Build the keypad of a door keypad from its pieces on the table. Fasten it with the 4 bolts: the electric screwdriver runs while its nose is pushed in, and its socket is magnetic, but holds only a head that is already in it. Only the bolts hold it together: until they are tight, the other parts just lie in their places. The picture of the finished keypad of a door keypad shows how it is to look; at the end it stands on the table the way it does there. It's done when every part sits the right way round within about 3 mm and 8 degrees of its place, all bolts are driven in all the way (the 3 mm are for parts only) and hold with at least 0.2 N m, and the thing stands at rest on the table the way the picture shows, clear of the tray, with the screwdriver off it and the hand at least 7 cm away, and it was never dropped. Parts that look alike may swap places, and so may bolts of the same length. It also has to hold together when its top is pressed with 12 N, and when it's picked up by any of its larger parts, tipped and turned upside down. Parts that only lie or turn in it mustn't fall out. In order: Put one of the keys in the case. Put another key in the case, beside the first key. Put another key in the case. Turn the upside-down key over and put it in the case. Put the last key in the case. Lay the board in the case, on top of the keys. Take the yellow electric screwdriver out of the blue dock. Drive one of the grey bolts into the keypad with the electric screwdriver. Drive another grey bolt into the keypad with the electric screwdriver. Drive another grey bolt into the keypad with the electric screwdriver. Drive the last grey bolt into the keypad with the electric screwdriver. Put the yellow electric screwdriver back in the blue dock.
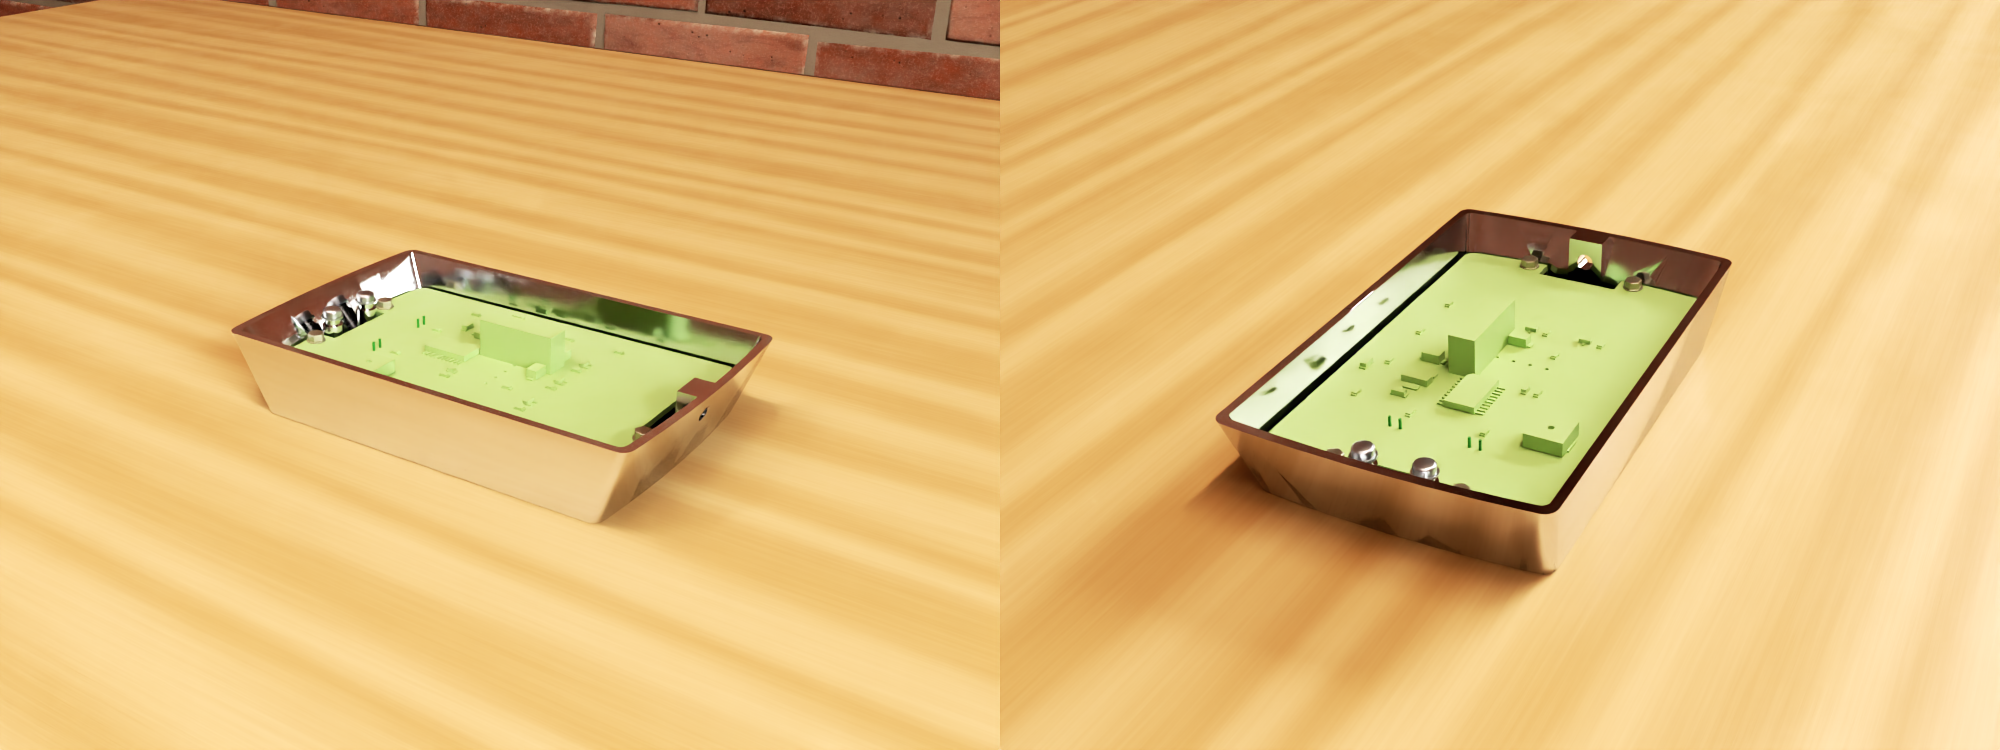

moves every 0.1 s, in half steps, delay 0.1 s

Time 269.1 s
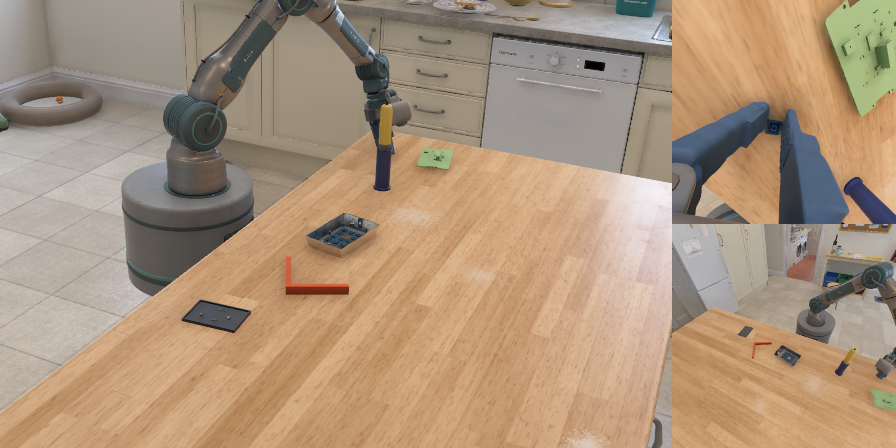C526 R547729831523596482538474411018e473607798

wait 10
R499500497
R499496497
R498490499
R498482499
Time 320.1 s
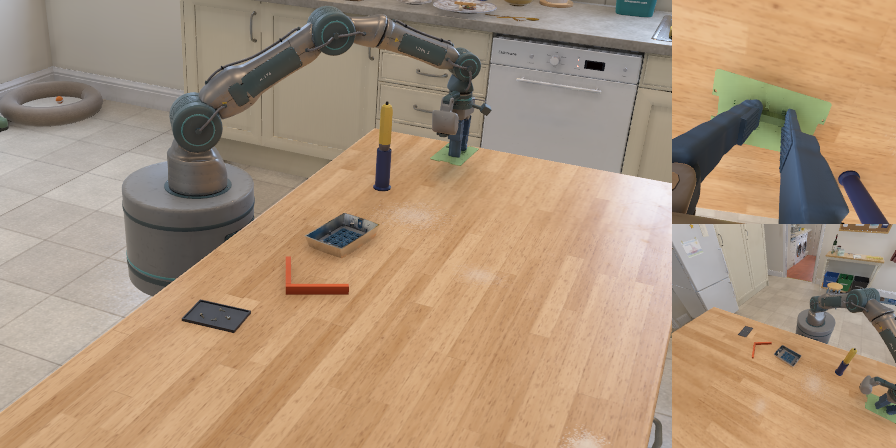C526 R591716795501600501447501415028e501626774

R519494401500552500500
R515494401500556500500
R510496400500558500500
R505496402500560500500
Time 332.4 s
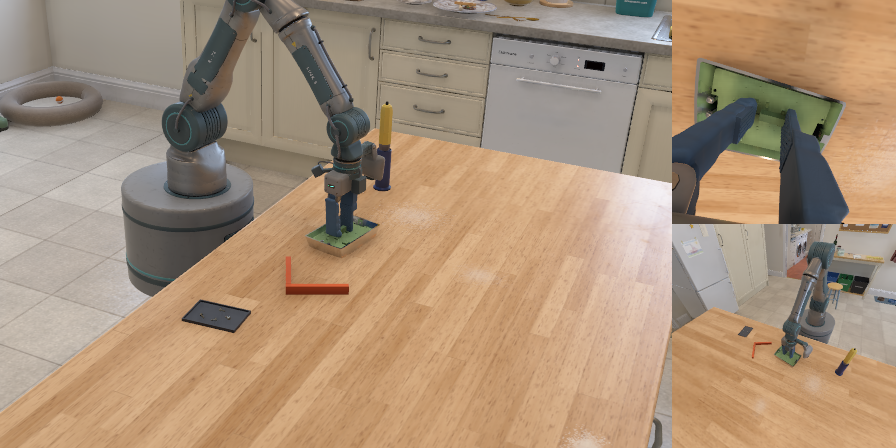C526 R513725696501600502558498581036e458591729

R500480504500500500523
R504468509
R509458515501500498511
R514458518
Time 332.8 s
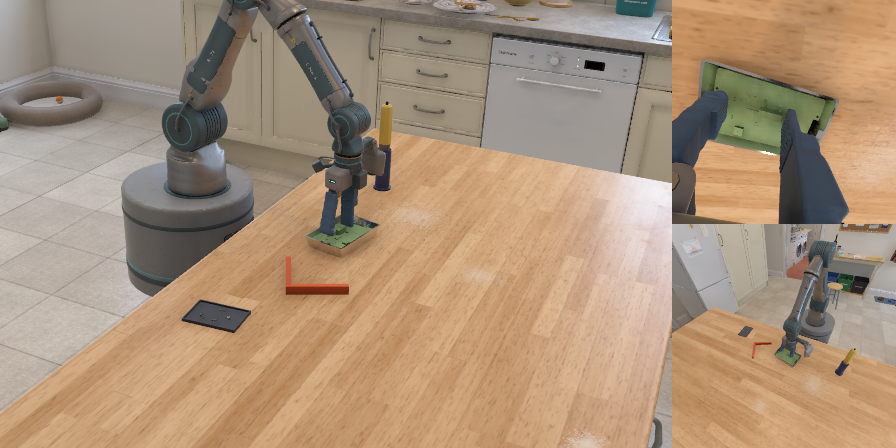C526 R513722697501600502558498581065e456590731

R514466518
R509478512
hold
R499496502
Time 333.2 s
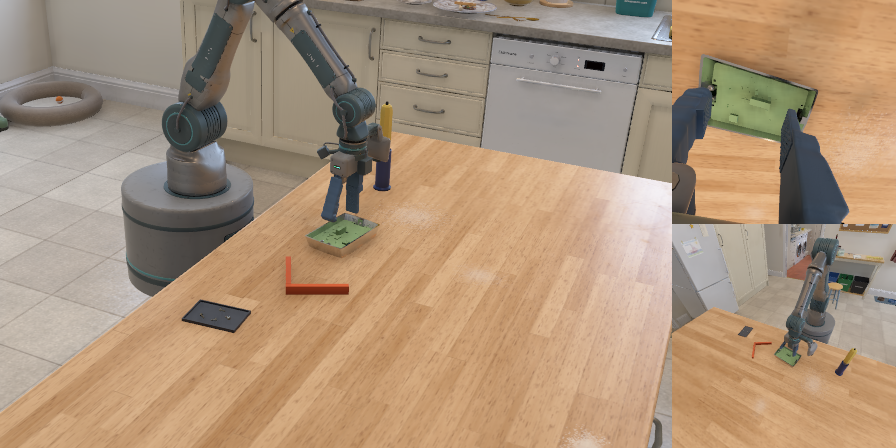C526 R516715700501600502558497581080e453588734

hold
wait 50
R491492511500496500500
R483486523500494500495
R468476544500490500500
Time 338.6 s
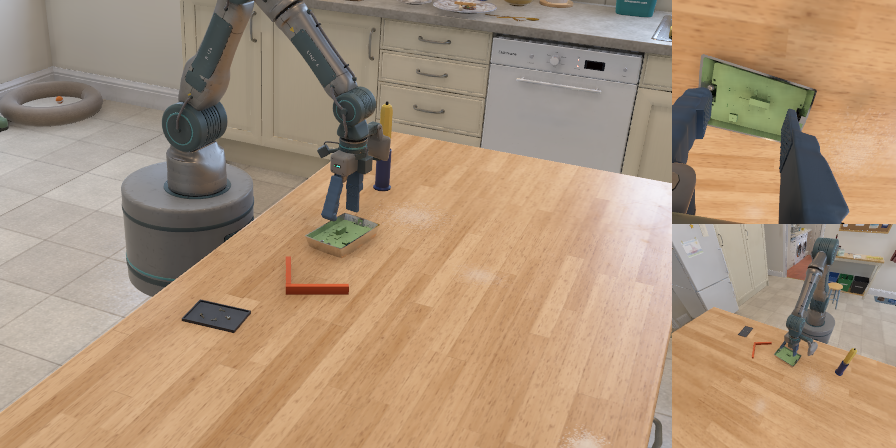C526 R516714701501600503558497582080e452587735

R458468563497484501491
R453460579497480501500
R455454587500478500496
R464454588502478501500
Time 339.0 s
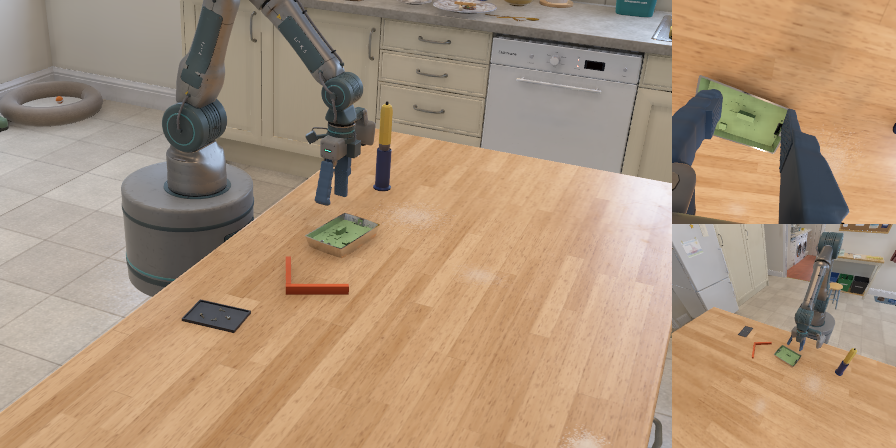C526 R508709713501600501549499587071e442583743

R470456590502476501497
R483454591500474500500
R492452592500474500500
R504450592502476501500
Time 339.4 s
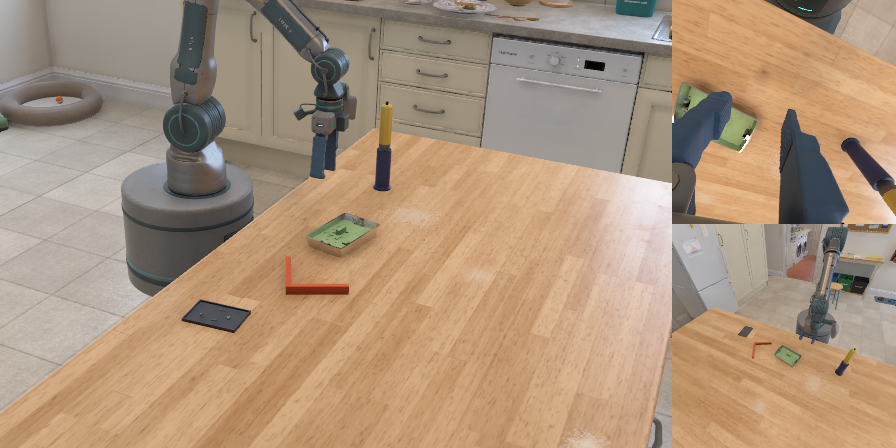C526 R502699731501600500533499594062e427580752

R514452591502476501500
R526450591502476501500
R534450589502474501500
R543452586502476501500
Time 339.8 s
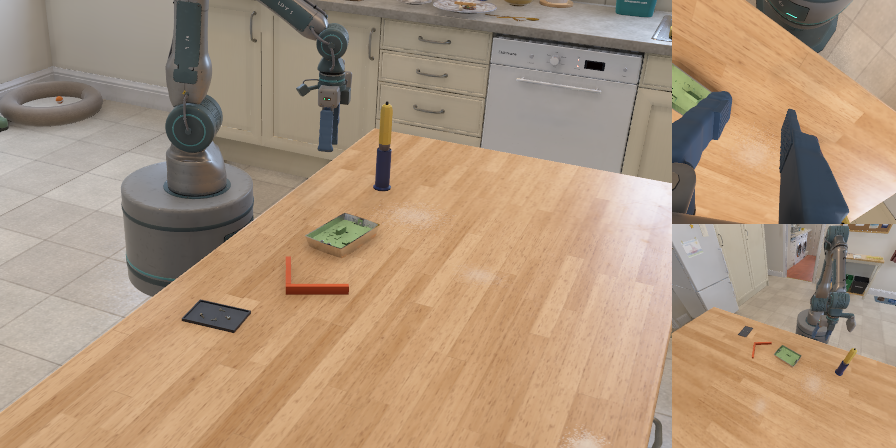C526 R504690750501600499516501599062e421579755

R550454583502476501500
R554458576502478501500
R556462568502480501500
R545470552503486499500
